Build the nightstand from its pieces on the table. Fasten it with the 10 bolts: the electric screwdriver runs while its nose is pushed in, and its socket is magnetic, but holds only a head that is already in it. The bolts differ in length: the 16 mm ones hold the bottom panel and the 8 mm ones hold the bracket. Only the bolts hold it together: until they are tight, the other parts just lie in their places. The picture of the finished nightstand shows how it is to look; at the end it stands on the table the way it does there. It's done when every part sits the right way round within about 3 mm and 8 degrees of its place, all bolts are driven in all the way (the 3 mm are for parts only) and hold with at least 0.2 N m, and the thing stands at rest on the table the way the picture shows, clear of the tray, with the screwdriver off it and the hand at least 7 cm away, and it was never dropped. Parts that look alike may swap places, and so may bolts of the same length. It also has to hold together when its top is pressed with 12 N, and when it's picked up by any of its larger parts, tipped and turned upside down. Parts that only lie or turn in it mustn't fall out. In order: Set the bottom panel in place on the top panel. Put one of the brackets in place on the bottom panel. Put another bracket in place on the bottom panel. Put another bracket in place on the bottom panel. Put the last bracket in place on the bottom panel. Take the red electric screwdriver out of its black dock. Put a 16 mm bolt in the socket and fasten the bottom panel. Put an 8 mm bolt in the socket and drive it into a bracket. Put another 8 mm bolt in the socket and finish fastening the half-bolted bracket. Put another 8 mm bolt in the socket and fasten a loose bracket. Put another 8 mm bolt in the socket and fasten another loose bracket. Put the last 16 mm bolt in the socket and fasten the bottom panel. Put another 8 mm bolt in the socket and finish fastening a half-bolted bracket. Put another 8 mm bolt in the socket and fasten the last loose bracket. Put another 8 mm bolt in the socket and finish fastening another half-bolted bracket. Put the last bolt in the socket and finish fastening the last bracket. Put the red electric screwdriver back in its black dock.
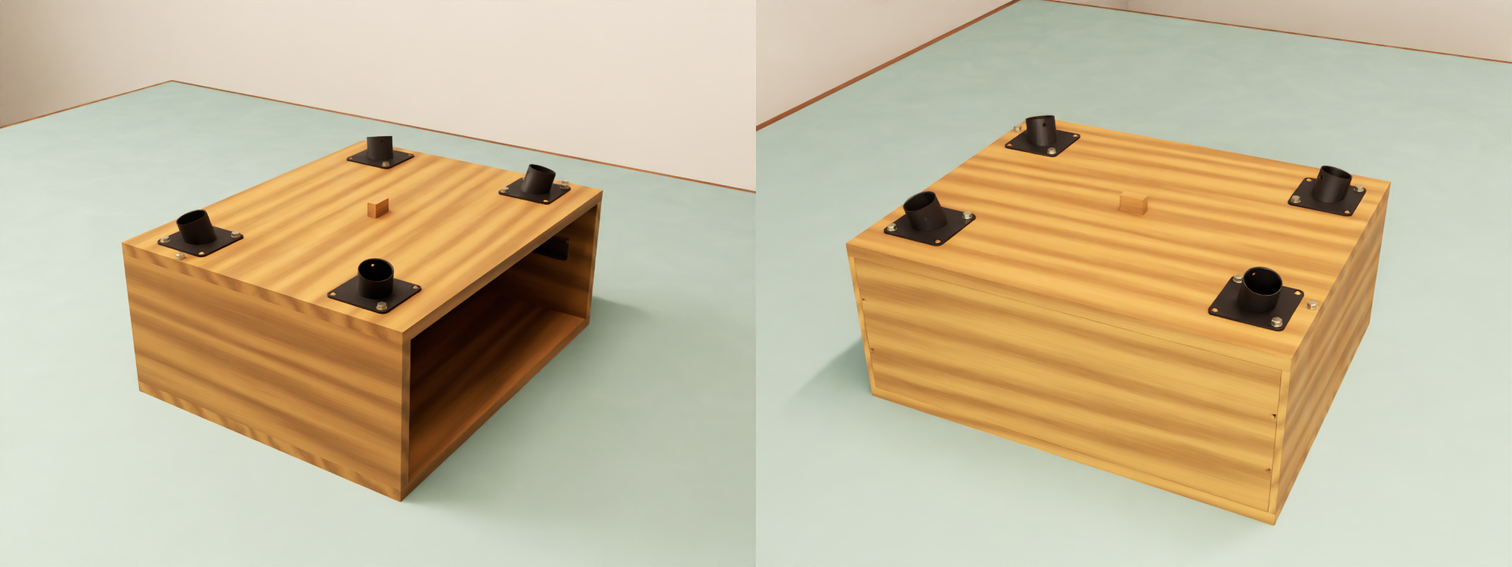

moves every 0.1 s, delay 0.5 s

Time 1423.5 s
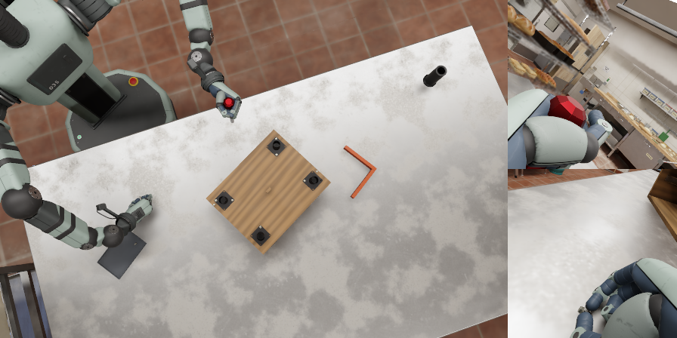C581 R406852278478587543591502542000t515531591i515549591m505536563r492534556e354761270 L485759319487492401401507513000t530445585i516471560m505472560r492475556e455741432

Lr500490487
hold
Rt498500500i500499501
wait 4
Lr499490487
Ri499501500
hold
Rt499500500
hold
Rt500499500
hold
hold
R498500500
Lm499490489
R498499500 Li502492486
R498498500
hold
R499499500
R499500500t501500500 Lm501490489
hold
R499500501i500500499
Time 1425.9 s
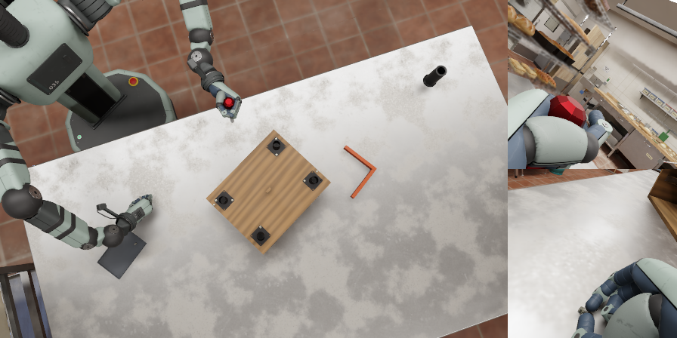C581 R406852278478587543590502543000t514531590i515548592m505536563r492534556e354761270 L486759319487492401401507513000t530445586i516471560m504472560r493475556e455741432

hold
hold
hold
Ri500500501
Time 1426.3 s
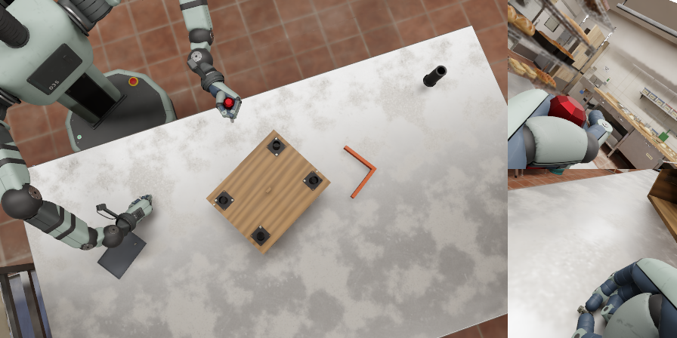C581 R406852278478587543591502542000t514530590i515548592m505536563r492534556e354761270 L485759319487492401401507513000t530445586i516471560m504472560r493475556e455741432

Lr499490487
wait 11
Lt498496497
hold
Ri499501500
Lm499490489
hold
R499500500t500501500i500499500
Rt500504500i501496500
hold
Rt500504500i501496500 Lm501490489
Rt500504500i500497500
Rt499499500i499500500 Lt499497498i502491486
Rt500501498i500498498m500500499r500500499
Rt500502498i500497498m500500497r500500497
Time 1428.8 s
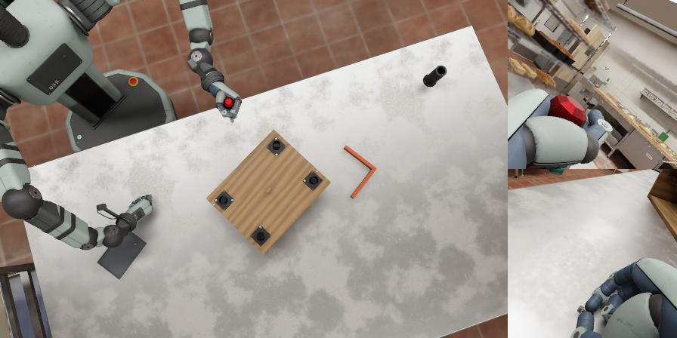C581 R406852278478587543590502543000t515532590i516546591m505536563r492534556e354762270 L486759319487492401401507513000t530445585i516471560m504472560r492475556e455741432

hold
Rm500500497
Rm500500497r500500498 Lt498496499
Rr500500498
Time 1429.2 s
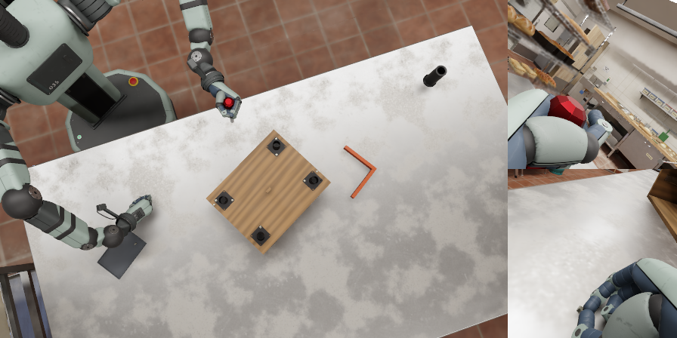C581 R406852278478587543591502542000t515534591i516545592m505536563r492534556e354761270 L485759319487492401401507513000t530445585i517471560m505472560r492475556e455741432

Rm500500497
Rr500501498
hold
hold
Lt498495497
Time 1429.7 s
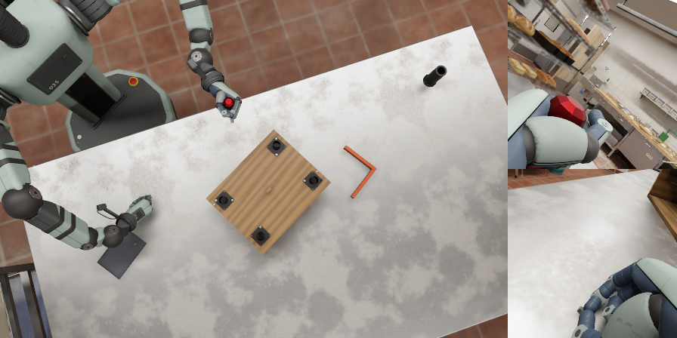C581 R406852278478587543591502542000t515533590i516544591m506537559r492534553e354762270 L485759319487492401401507513000t531445585i517471560m505472560r492475556e455741432

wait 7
Lt498495496m499490489
hold
hold
hold
hold
Lt498496498m500490489
hold
Lm501490489
hold
hold
hold
hold
Lt498496498
hold
Li501491486
hold
hold
hold
hold
hold
hold
Li502491486
hold
L498500499500500501500
L496503497499500503500
R499498501 L494509493497499506500
R499497501 L491516487495498511500
R499495500 L487523481493498516500
R498492499 L483530475491497521500
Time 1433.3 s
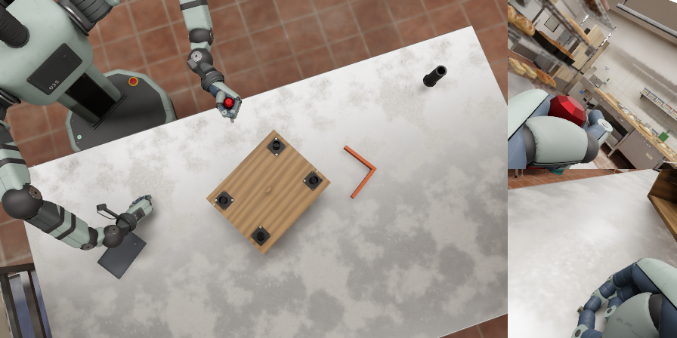C581 R406852278478587543591502542000t515533590i516544591m506537556r492535550e354762270 L485759319487492401401507512000t530445585i516471560m505472560r492475556e455741432

R498488497 L481536471489496524500
R498484493 L480539469488496526500m499490489
R498481488 L479539469488496527500
R498481482 L478538470488496526500
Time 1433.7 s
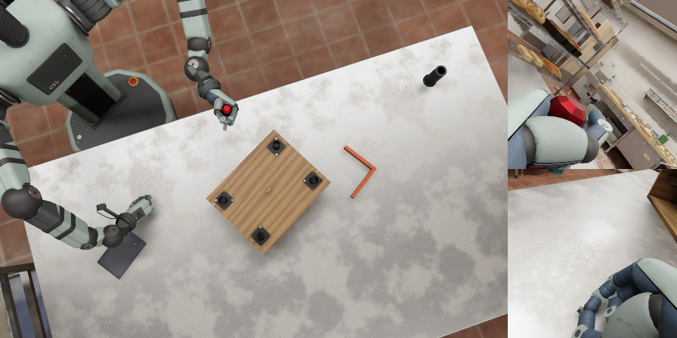C581 R406852278478587543591502542000t515533590i516544591m506537556r492535550e354761270 L483764315490484402401495511000t530445585i516471560m505472560r492475556e457742427

R499480476 L478538470488496526500
R498481470 L479538470488496526500
R498481467501501500500 L479538470488496527500
R498483467 L479537470488497527500m501491489
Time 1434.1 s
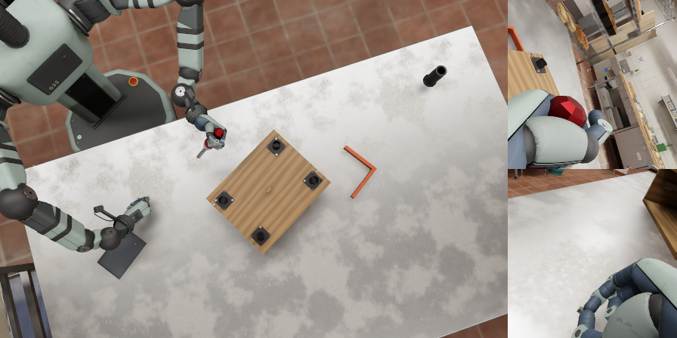C581 R406846275478587543591502542000t515533590i516544591m506537556r492535550e352758270 L476780302504467406409461510000t530445585i516471560m504472560r492475556e461750409

R498484469 L479537471488497527500
R498486475 L480535472489497525500
R498489482 L481531474490497523500
R498492489500501500500 L480524476492498519500
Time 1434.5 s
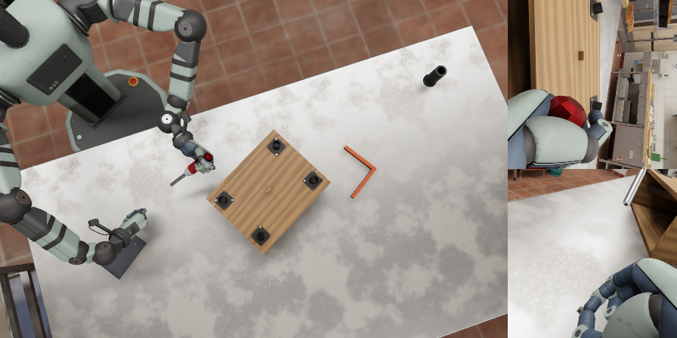C581 R405838264478587543591502542000t515533590i516544591m506537556r492535550e348758268 L468796289525456414429431515000t530445585i516471560m504472560r492475556e459765391

R498495495 L481516480494498514500
L484508486497499509500
L488503491498500505500
L492500496
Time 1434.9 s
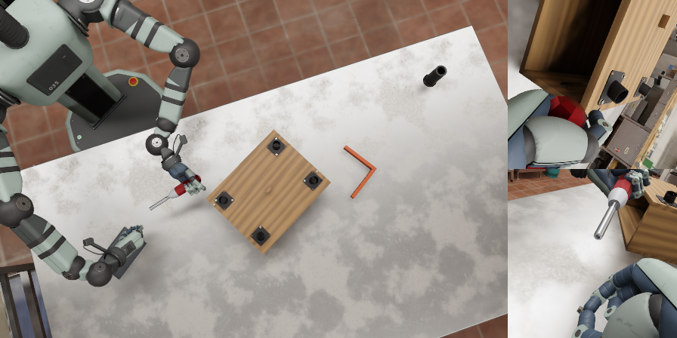C581 R405832251478587544591501542000t515533590i516544591m506537556r492535550e345767266 L460812276546455423459413526000t530445585i516471560m505472560r492475556e452784380

L495499499500500501500
hold
L499498501
hold
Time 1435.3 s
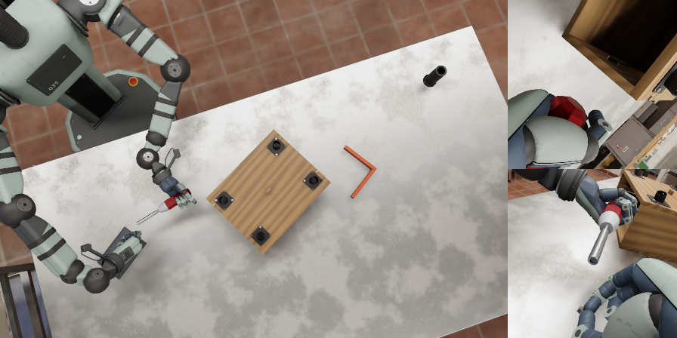C581 R404831248479587545591501541000t515533590i516544591m506537556r492535550e345770266 L453819268556459428474409532000t530445585i516471560m505472560r492475556e444794372

hold
hold
L499498501500500501500
hold
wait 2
